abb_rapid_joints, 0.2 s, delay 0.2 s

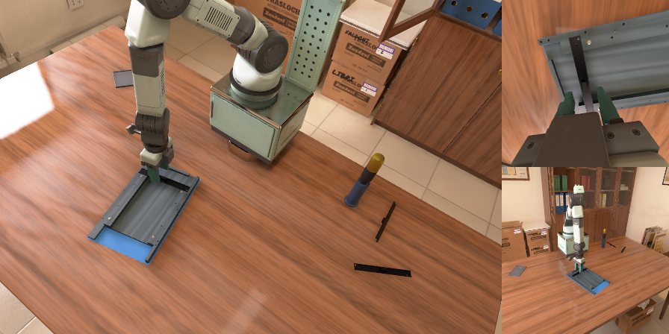R joints 19 48 4 129 -45 4 -75, 338 -122 815, 0 0 -100, 97 24 0, 44. Camera 781 397 1703, -56 -28 -78, -57 81 12
MoveAbsJ [18.9,47.6,4.1,129.3,-44.9,4.4,-75.2], vmax, fine, tool0;
g_MoveTo 44.2;

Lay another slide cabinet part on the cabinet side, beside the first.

MoveAbsJ [19.8,46.8,5.2,129.4,-44.8,5.4,-75.5], vmax, fine, tool0;
